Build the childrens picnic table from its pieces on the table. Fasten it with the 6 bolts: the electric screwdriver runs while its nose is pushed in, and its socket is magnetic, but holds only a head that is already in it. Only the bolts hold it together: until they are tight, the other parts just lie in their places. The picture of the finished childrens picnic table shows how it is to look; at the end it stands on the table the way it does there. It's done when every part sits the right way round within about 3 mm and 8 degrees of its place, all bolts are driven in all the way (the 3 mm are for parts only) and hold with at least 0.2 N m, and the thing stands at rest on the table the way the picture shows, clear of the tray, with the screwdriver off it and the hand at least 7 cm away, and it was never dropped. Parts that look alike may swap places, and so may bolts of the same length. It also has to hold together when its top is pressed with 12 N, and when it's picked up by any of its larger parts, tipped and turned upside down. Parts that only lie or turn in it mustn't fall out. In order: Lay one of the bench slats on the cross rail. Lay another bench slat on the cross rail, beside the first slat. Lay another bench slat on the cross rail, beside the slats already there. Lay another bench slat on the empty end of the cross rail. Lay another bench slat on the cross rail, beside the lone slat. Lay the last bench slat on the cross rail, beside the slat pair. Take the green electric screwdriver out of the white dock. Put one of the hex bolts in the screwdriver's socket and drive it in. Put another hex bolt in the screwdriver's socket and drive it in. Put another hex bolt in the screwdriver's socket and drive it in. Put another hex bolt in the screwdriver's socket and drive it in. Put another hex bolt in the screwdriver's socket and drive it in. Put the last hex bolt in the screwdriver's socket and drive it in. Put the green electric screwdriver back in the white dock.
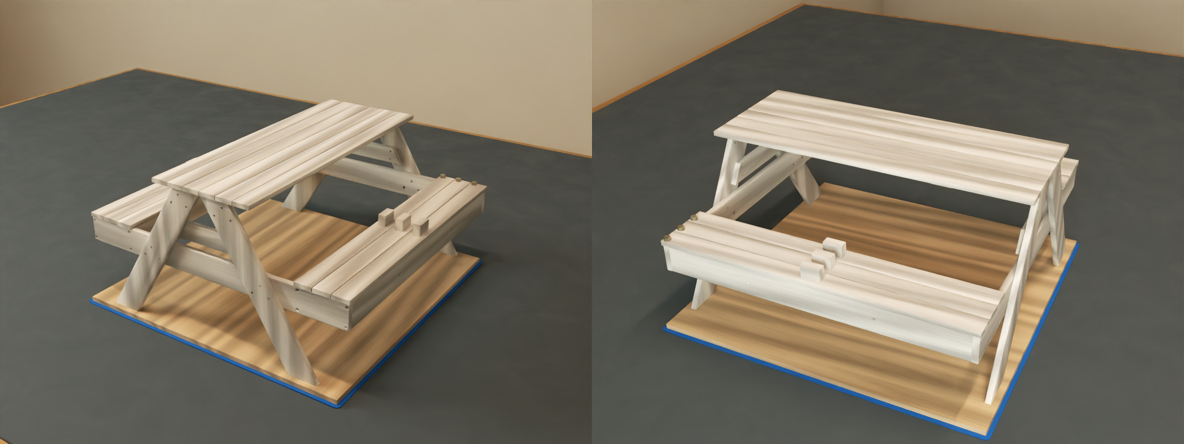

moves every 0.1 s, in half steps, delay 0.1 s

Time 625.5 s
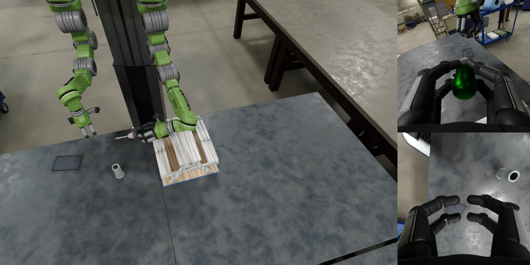C551 R364736434498600499561500421011t518487630i518514631m482513630r482487630e353690509 L432726424406532494504529596007t522511642i518487643m482493641r482512643e462692499

R469522502499438502500 L522490471471514466500
R469522502499438502500 L520490473472516464500
R467522500498438499500 L519486472474516465500
R467522500498438499500 L519486472476518465500
R466520499497438500500e493510502 L520486473476518465500
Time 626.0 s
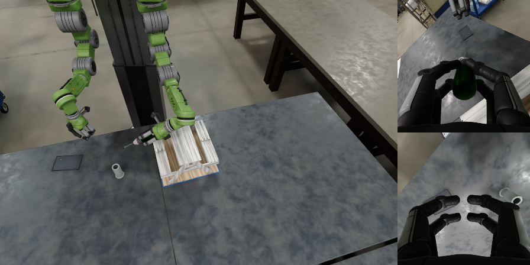C551 R356742433499600498594500466011t518487630i518514631m482513630r482487630e351691511 L438725416419558494528547584007t522511642i518487643m482493641r482512643e462690493

R466520502499436502500 L519488474478520463500
R466520502499436502500 L518490476479522464500
R466518502497438500500 L519486474481524466500
R466522502498438499500 L519488474482526464500
R468522503498438499500 L519488474484526465500
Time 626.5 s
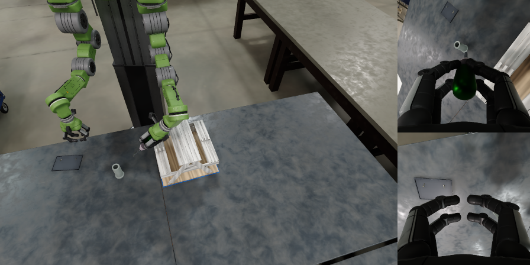C551 R347747433500600496598500521011t518487630i518514631m482513630r482487630e350692512 L443723409439579495557548566007t522511642i518487643m482493641r482511643e461687486

R467522500497436500500 L519490472484528465500
R467522500497436500500 L519492472485530466500
R467522500498438499500 L519490472487530468500
R467522500498438499500 L522488471490532467500
R468522499497438500500 L523488470491534468500
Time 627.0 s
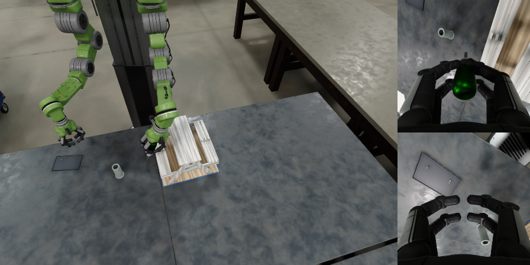C551 R339753432504600496572500570011t518487630i518514631m482513630r482487630e348692511 L449722401464593496584534542007t522511642i518487643m482493641r482511642e458684478

R468522499499436502500 L523490470492536471500
R467522500500436500500 L523492470493536472500
R467522500498438499500e489490482 L522492471495534474500
R467522500498438499500 L520496473495532476500
R467522500498438499500 L517506480496522485500
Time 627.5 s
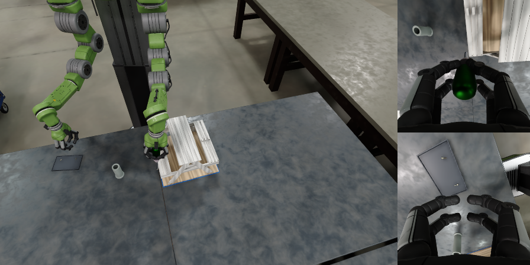C551 R331760432506600498524500597011t518487630i518514631m482513630r482487630e345691508 L456721393488599497599512512007t522511642i518487643m482493641r482511642e455680469

R469520502498436499500 L514512485499510492500
R469520502500438500500 L509508494500504497500
R469520502500438500500
R467520500500438500500
R467520500498436499500
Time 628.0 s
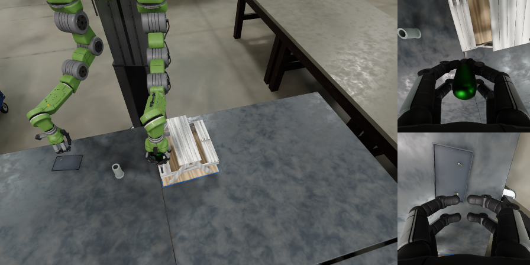C551 R323766431507600502469500595011t518487630i518514631m482513630r482487630e342690503 L459723389495600498600505500007t522511642i518487643m482493641r482511642e455680465

R468520499498436499500
R470522500500438500500
R472522501500438500500
R472524501500438500500
R474520501500444500500
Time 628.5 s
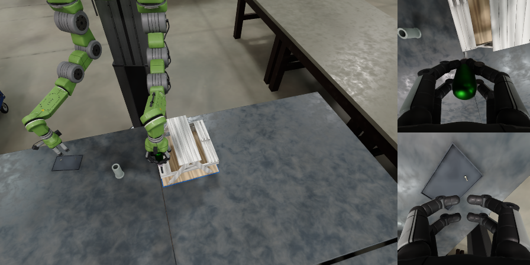C551 R315771431506600506423501564011t518487630i518514631m482513630r482487630e338690498 L459723389495600497600505501007t522511642i518487643m482493641r482511642e455680465

R482520501500456500500
R489528502500472500500
R492530501499486502500
R496520502
R499506502
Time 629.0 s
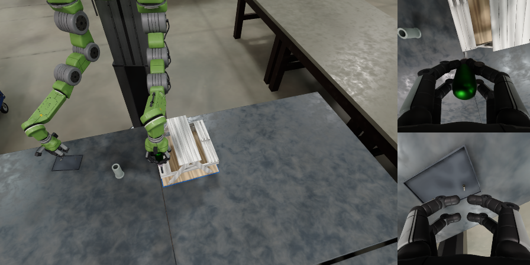C551 R310779431504600508406501534011t518487630i518514631m482513630r482487630e336691494 L459723389495600497600505501007t522511642i518487643m482493641r482511642e455680465

R500500503500500500500
L500496503
hold
hold
hold
hold
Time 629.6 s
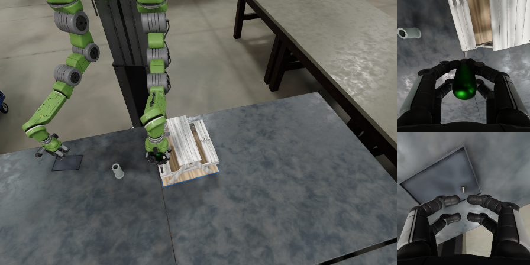C551 R310780431503600508406500534011t518487630i518514631m482513630r482487630e336691494 L459723389495600497600505501007t522511642i518487643m482493641r482511642e455680465

hold
hold
hold
hold
hold
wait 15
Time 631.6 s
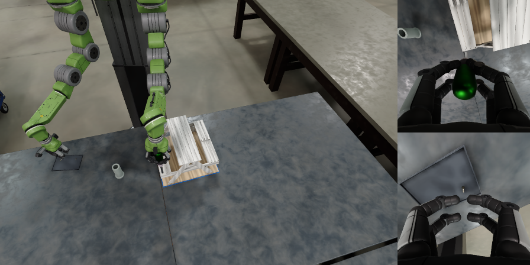C551 R310780431503600508406500534011t518487630i518514631m482513630r482487630e336691494 L459723389495600497600505501007t522511642i518487643m482493641r482511642e455680465

hold
hold
hold
hold
hold
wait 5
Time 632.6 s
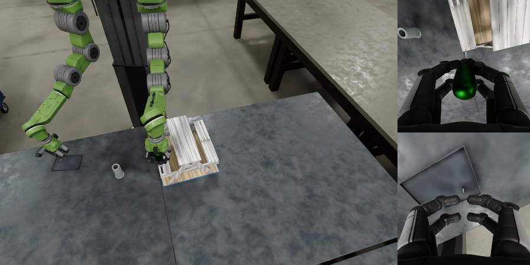C551 R310780431503600508406500534011t518487630i518514631m482513630r482487630e336691494 L459723389495600497600505501007t522511642i518487643m482493641r482511642e455680465

hold
hold
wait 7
L499500504
L497506508
L497510510
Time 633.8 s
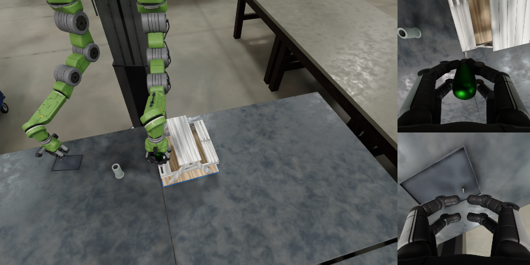C551 R310780431503600508406500534011t518487630i518514631m482513630r482487630e336691494 L459723389495600497600505501007t522511642i518487643m482493641r482511642e455681465

L498510509
L500508507
L499504504
hold
L500496503
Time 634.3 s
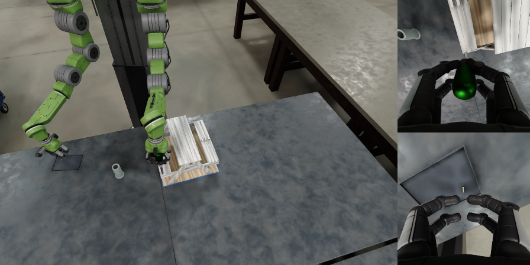C551 R310780431503600508406500534011t518487630i518514631m482513630r482487630e336691494 L458726390495600497600505501007t522511642i518487643m482493641r482511642e455683467

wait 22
L500498503
L500500503
L500502503
hold
L500500503
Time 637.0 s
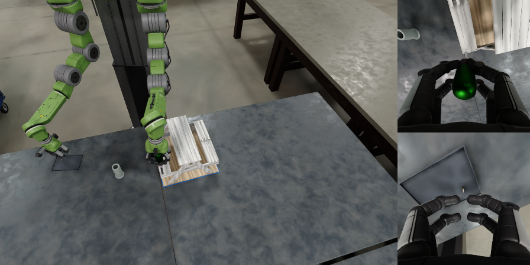C551 R310780431503600508406500534011t518487630i518514631m482513630r482487630e336691494 L458727390495600497600505501007t522511642i518487643m482493641r482511642e455683467

L500500503
L500502503
L499502502
hold
L500500503
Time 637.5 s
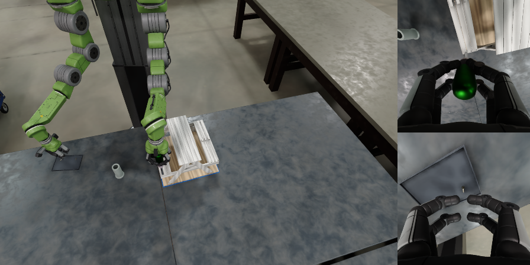C551 R310780431503600508406500534011t518487630i518514631m482513630r482487630e336691494 L458728390495600497600505501007t522511642i518487643m482493641r482511642e455684467

hold
L502502504
L500496503
hold
hold
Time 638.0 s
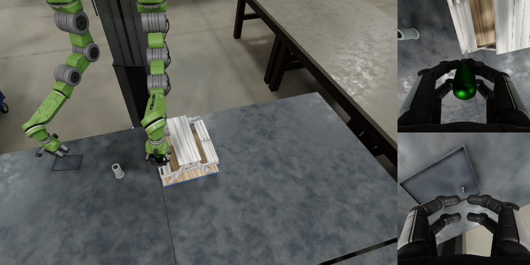C551 R310780431503600508406500534011t518487630i518514631m482513630r482487630e336691494 L458728390495600497600505501007t522511642i518487643m482493641r482511642e455684467

hold
hold
hold
hold
L500498503
